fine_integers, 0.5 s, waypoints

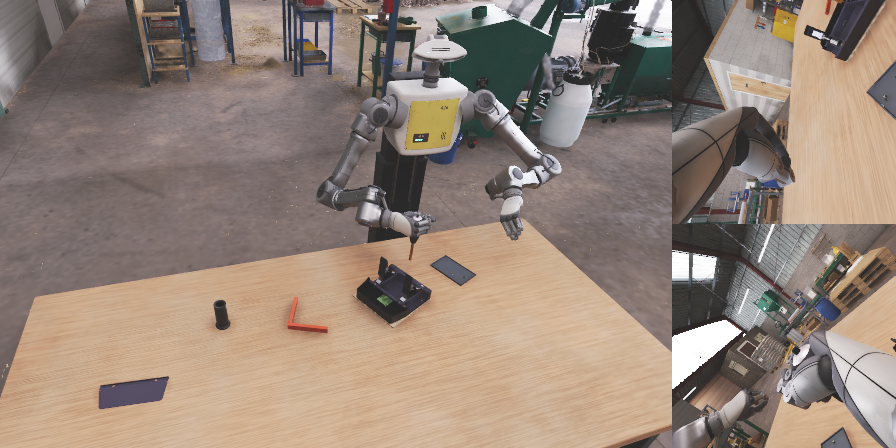R 593 -192 1036, -1 100 1, 100 1 3, 0, tips 22 62 116, 21 39 76, 6 38 75, -10 34 69. L 675 105 960, 60 25 -76, -57 79 -20, 0, tips 19 -46 122, 20 -56 123, 7 -48 70, -11 -45 63. Base. Camera 1684 -879 1892, -78 24 -58, 27 96 4
59323,-19210,103630,-11752,-12237,-12245,0,2203,6172,11611,2122,3885,7571,589,3755,7512,-971,3396,6893,67504,10498,95994,-8300,22884,368,0,1891,-4601,12211,1977,-5555,12266,738,-4771,6983,-1067,-4530,6250,0,0,0

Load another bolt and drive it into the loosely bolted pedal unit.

56702,-22009,100606,-11810,-12288,-12303,0,2322,6874,11193,2155,4680,6076,589,4652,6409,-1059,4409,5918,64436,21309,98819,-12109,24873,233,55,1890,-4880,12086,2005,-5317,12064,734,-4778,7006,-1069,-4527,6257,-7,8,0
